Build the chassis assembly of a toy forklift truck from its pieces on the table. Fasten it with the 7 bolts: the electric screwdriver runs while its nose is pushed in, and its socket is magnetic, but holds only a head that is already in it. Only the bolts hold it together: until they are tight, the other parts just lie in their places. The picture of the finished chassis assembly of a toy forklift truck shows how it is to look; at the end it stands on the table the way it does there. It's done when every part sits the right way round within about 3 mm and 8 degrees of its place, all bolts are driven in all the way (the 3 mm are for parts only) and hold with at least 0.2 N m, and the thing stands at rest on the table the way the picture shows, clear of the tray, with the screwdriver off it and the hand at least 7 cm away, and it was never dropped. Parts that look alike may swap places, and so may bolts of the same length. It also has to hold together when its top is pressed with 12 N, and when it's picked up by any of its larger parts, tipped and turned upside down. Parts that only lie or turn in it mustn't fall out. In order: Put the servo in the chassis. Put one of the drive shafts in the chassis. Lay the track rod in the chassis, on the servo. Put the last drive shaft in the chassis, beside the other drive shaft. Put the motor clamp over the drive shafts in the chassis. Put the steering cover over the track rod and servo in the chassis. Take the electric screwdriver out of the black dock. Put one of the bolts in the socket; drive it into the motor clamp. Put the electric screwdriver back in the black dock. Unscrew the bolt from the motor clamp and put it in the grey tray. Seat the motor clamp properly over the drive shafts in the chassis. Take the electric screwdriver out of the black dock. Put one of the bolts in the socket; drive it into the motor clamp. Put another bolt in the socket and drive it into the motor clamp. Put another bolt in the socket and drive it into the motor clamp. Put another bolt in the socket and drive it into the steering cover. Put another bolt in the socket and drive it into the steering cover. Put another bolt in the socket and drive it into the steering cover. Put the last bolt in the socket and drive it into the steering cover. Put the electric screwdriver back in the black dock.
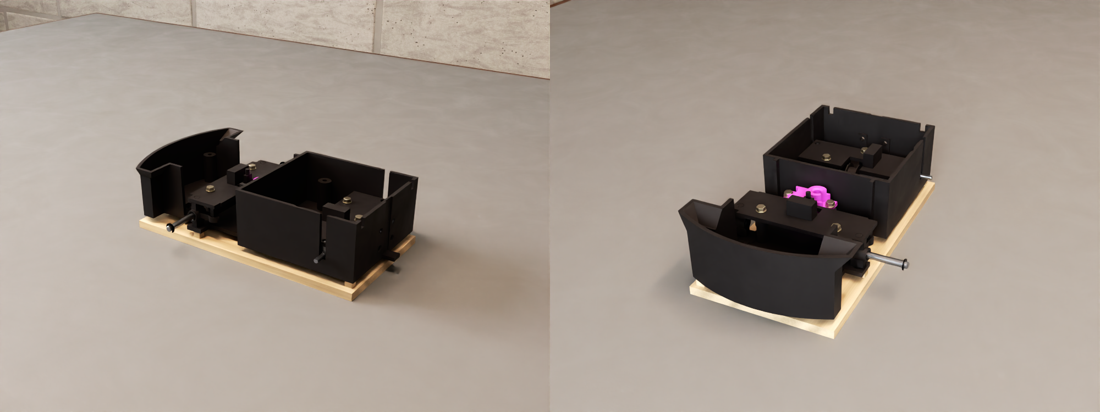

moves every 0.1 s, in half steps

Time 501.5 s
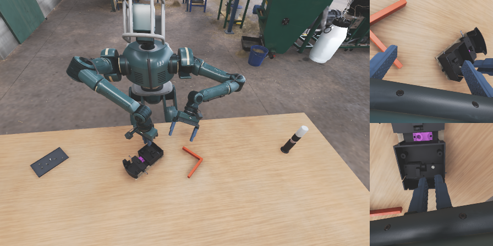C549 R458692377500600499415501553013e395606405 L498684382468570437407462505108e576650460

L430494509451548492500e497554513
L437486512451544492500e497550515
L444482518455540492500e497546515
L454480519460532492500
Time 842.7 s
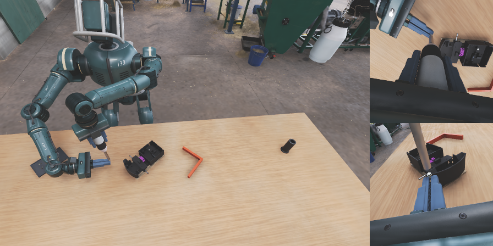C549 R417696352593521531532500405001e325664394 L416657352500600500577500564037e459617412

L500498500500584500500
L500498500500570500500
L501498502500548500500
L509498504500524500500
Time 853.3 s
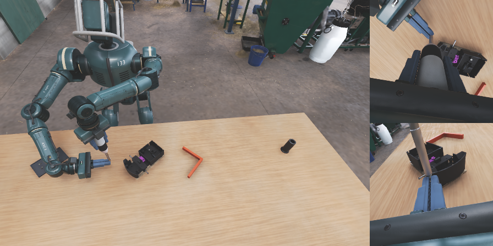C549 R417697352593521531532500405001e325664394 L416660352500600501555499584037e461618411

L499500498500432500500
L501500497500432500500
L500500500499432498500
L500500500499432498500
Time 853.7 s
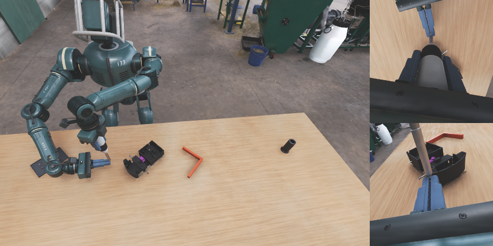C549 R417697352593521531532500405001e325664394 L416660352500600501507499600037e460617412

L500500500500452500500
L500502500500494500500
L501504502500516500500
L500504500500510500500
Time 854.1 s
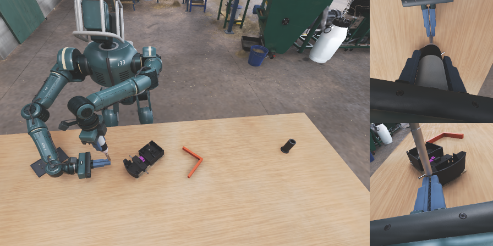C549 R417697352593521531532500405001e325664394 L416661352500600501500499600037e460617412

L500502500500500500500
L498498501
hold
L501498502
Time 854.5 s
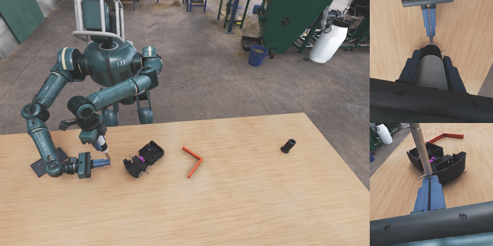C549 R417697352593521531532500405001e325664394 L416660352500600500499500600037e460617412

hold
hold
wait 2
L498498501
L498494501
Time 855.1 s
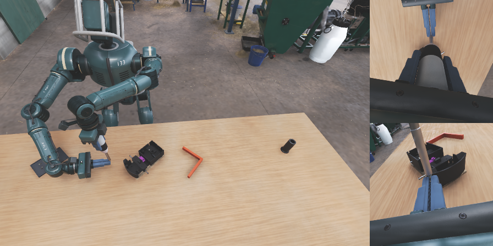C549 R417696352593521531532500405001e325664394 L416660352500600500499500600037e460617412

hold
hold
L500496500
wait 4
L500498500
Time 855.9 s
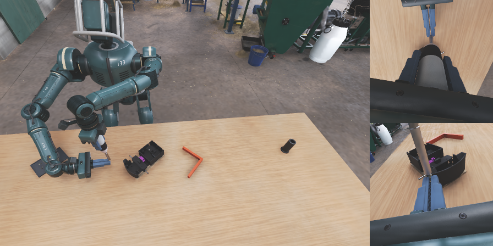C549 R417696352593521531532500405001e325664394 L416660352500600501499499600037e460617412

R500500500500500500514
R500500500500500500507
hold
R501500502
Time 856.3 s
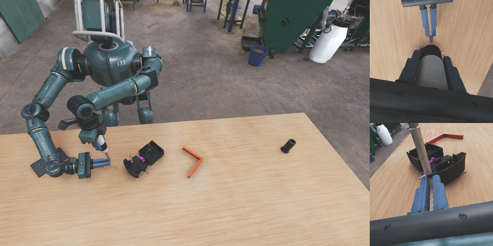C549 R417696352593521531532500405007e325664394 L416660352500600501499499600037e460617412

L503492501
L505478502500502500500
L516472505500510500500
L531480511500524500500
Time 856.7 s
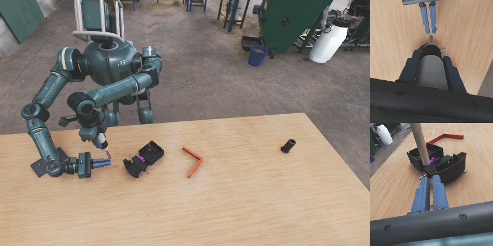C549 R417697352593521531532500405007e325664394 L418656352500600500505500600037e461615412

R505500502499500503500 L544492515500534500500
R519502506498498505500 L549496515500536500500
R535502511497494506500 L549498515500538500500
R552502518495492512500 L547498516500538500500
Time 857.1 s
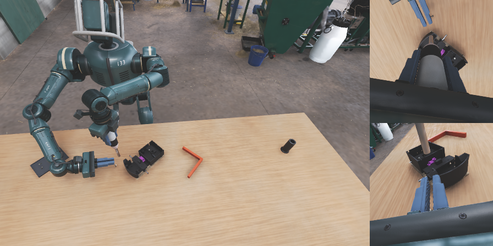C549 R422697354591525533535500406007e328663393 L429656355500600500532500595037e472615414

R567504521494492514500 L547498516502536499500e547496516
R577504528492490515500 L548496518502536499500
R580506528491488518500 L548498518500536500500
R582506528491488518500 L549500517500538500500
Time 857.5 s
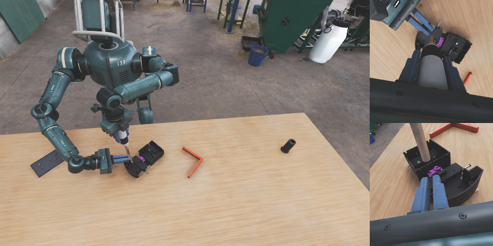C549 R436698359585536538541499409007e340659391 L438656359500600500554500584037e483614418

R582506528491488518500 L549498515500538500500
R580504528491490518500 L546496515500536500500
R573504523492492515500 L547498516500536500500
R556506516493492513500 L549498515502536499500
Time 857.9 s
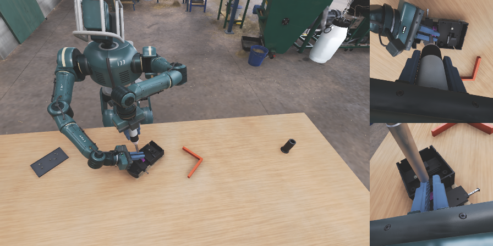C549 R455699365575550543549500413007e359655392 L450656362500600500578500563037e492616422

R536508508496494509500 L547498516502538499500
R517512502 L547496516500538500500
R504514500 L549496517500536500500
L547496516500536500500
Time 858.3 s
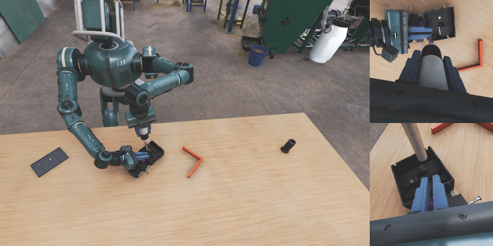C549 R458701365573553543551500414007e368656395 L460656366500600500592500539037e500618426

L547500516500538500500
L547506516500536500500
L539518514502528499500
L521532505502514499500e518512513
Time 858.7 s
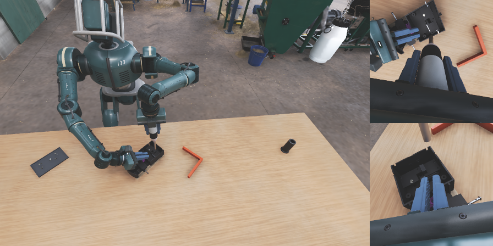C549 R458702365573553543551500414007e368656395 L469659369500600501599500517037e507620431

L507544501500506500500
L501550502
L499546503
L500538500
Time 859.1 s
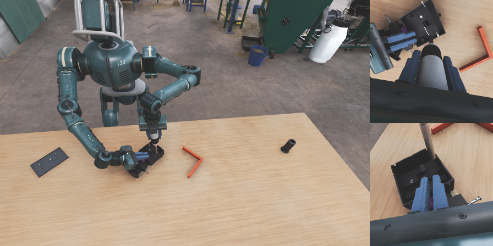C549 R458702365573552543551500414007e368656395 L469669369500600500599500515037e509624432

L500524500
L500510500
hold
hold
L500498500
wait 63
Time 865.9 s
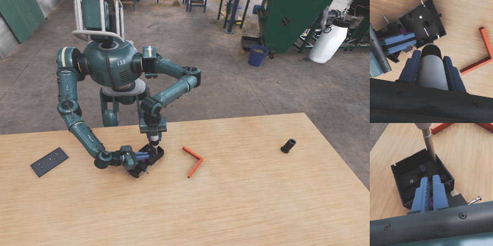C549 R458702365573552543551500414007e368656395 L469672369500600500599500515037e510626432

R497498499 L500494500
R490488494 L500482500
R479476490497500504500 L501466502
R468474490491500514500 L502450504
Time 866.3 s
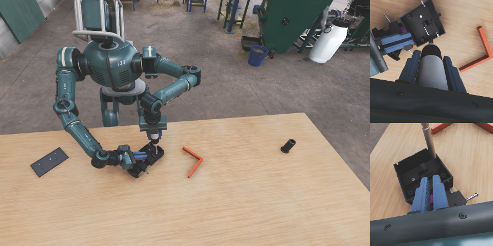C549 R456699364573554543551500414007e365654393 L469669369500600500599500515037e510625432

R460480492487500523500 L508444512
R453488493485500528500 L528452533
R452492491482500530500e470438491 L543466552
R453492493482500530500 L546476555
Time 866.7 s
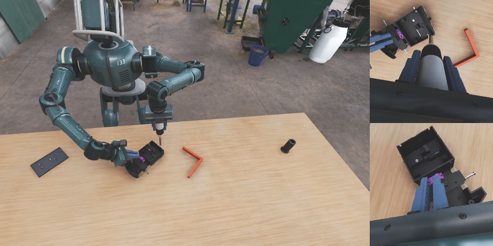C549 R446696362559573534551500414007e357642390 L476658377500600500599500515037e514621438

R453492493482500530505 L539484550
R452494494483500532500 L527490535
R453492493483500532500 L516492523
R453492493482498530497 L508494512
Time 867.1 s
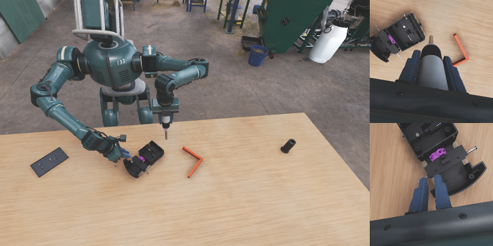C549 R435694361540589523550500414012e354630390 L481657384500600500599500515037e520622445

R451492492482498530500e502448512
R451490492483500532500 Le496496502
R453490493483500532500
R456488493482500530500
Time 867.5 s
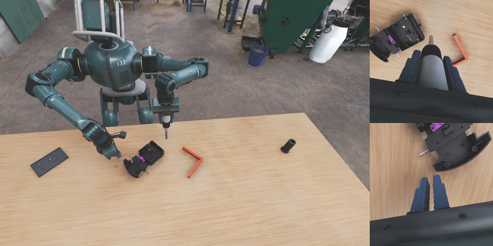C549 R425692359518598511551500414008e355619393 L481656384500600500599500515037e519621446

R456492493482500530500
R460488492484500526500
R468488494489500522500
R481494498
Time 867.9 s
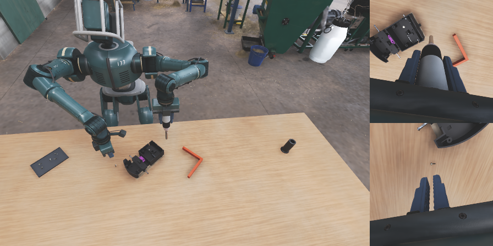C549 R417690357501600500551500414008e357612396 L482656384500600500599500515037e519621446

R496500500497500504500
hold
hold
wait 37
R500500500500498500500
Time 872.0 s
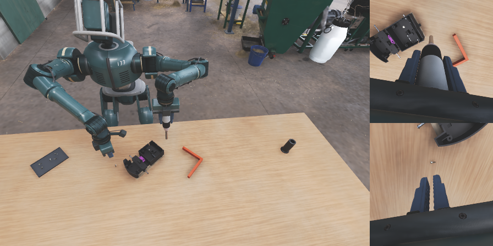C549 R417690357500600500551500414008e357612396 L482656384500600500599500515037e519621446

R500506500500486500500
R500512500500474500500
R501516497500468500500
R500518496500464500500
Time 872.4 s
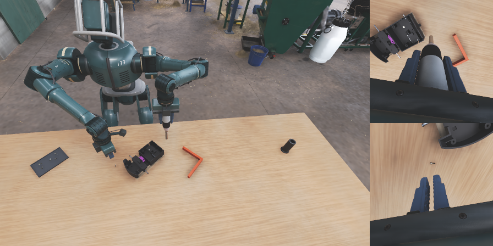C549 R417693357500600500564500423008e357614395 L482656384500600500599500515037e519621446

R500520496500462500500
R500520496500462500500
R500520496500464500500
R502518495500464500500
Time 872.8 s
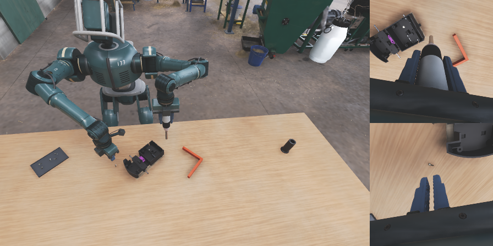C549 R417696356500600500581500441008e356618394 L482656384500600500599500515037e519621446

R502520495500464500500
R503520496500464500500
R501520497500462500500
R501520497500462500500e505514497
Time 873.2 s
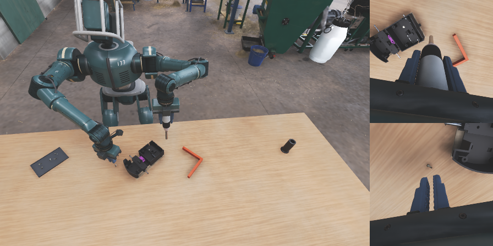C549 R417701355500600500595500469008e357622393 L482656384500600500599500515037e519621446

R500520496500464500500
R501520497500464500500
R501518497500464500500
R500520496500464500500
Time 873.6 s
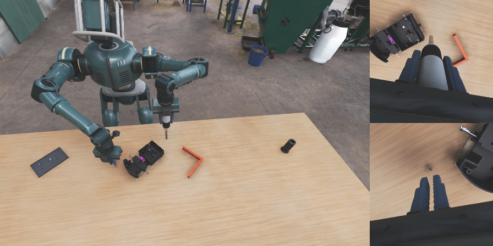C549 R418706354500600500600500496008e357626392 L482656384500600500599500515037e519622446

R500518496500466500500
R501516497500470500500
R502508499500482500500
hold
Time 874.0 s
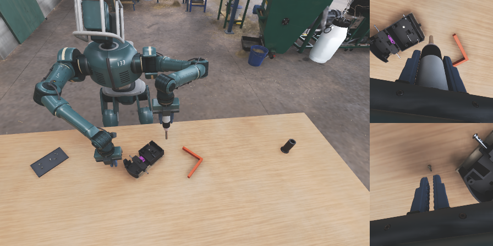C549 R418709353500600500599500517008e358629391 L482656384500600500599500515037e519622446

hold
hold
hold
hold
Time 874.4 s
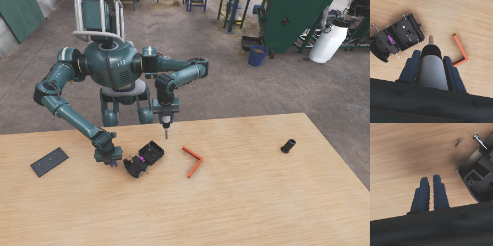C549 R418709354500600500598500517008e358629391 L482656384500600500599500515037e519622446

hold
hold
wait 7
R498498501
R496490502500492500500
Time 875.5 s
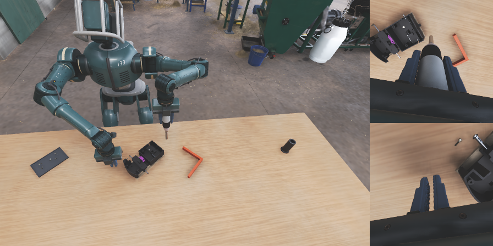C549 R418709354500600500599500517008e358629391 L482656384500600500599500515037e519622446

R495478503500482500500
R495468503500474500500
R493462504500470500500
R492460506500468500500
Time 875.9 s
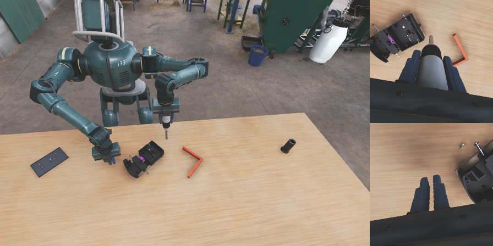C549 R417704354500600500595500531008e355626392 L482656384500600500599500515037e519622446

R492462506500468500500
R491462505500468500500e487476505
R491462505502470499500
R491466505500474500500
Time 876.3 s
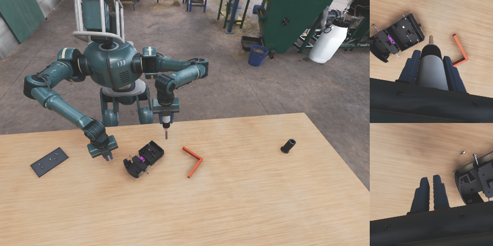C549 R415694355500600500583500555008e352621392 L482657384500600500599500515037e519622446

R493472504500478500500
R496484502500486500500
hold
hold
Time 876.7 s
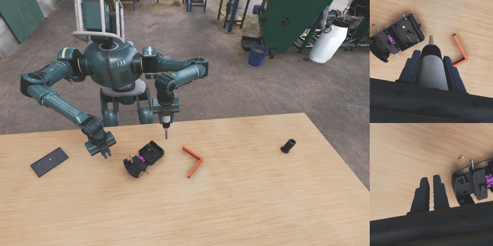C549 R414690356500600500577500564008e350619393 L482656384500600500599500515037e519622446

hold
R498500501
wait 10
R503500505
R510500515
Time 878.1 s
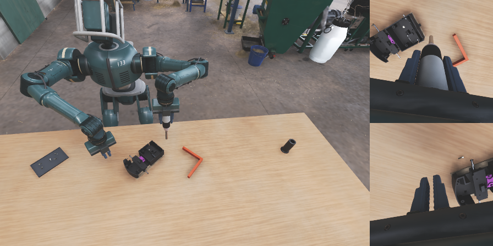C549 R414691356500600500577500564008e350619393 L482656384500600500599500515037e519622446

R518498531
R527498547
R532498558
R533498559
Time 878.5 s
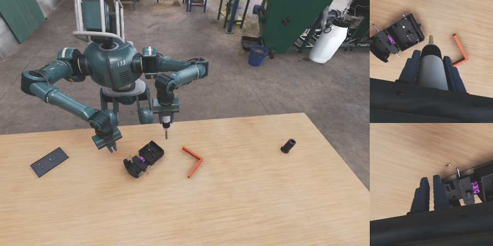C549 R419690365500600500577500564008e352617394 L482656384500600500599500515037e519622446

R528500555e518482509
R520500539
R512500523
R504500512
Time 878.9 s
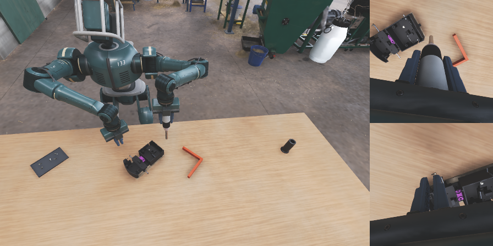C549 R424690374500600500577500564008e355614395 L482656384500600500599500515037e519622446

hold
hold
hold
hold
R500500500
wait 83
R500500500500502500500
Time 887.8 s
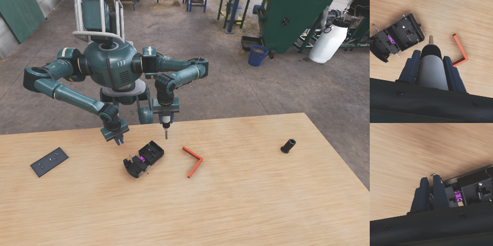C549 R424690375500600500577500564008e355614395 L482656384500600500599500515037e519622446

R501504497500512500500
R502506495500522500500
R503508492500530500500
R503508492500534500500
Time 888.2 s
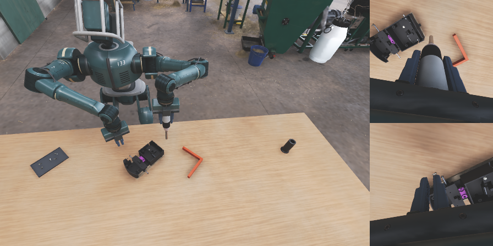C549 R424691373500600500585500552008e356614395 L482656384500600500599500515037e519622446

R503510494500536500500
R503510494500536500500
R503510492500536500500
R501510493500536500500
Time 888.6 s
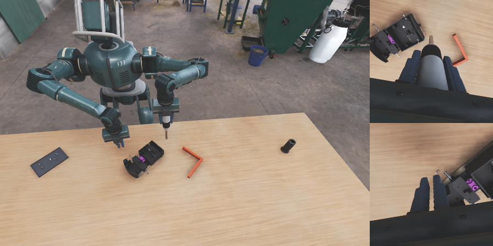C549 R425693372500600500596500527008e357615395 L482656384500600500599500515037e519622446

R502510495500536500500
R503508494500536500500e511496503
R503508492500534500500
R503508492499534498500
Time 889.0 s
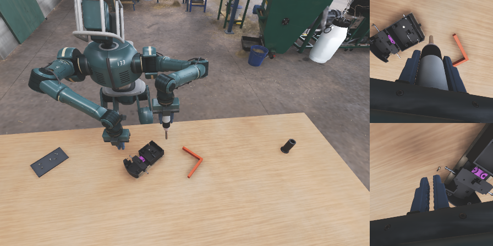C549 R426695370500600501600500501008e359615395 L482656384500600500599500515037e519621446

R501510493500536500500
R501508493500536500500
R503508494500536500500
R503508494500536500500
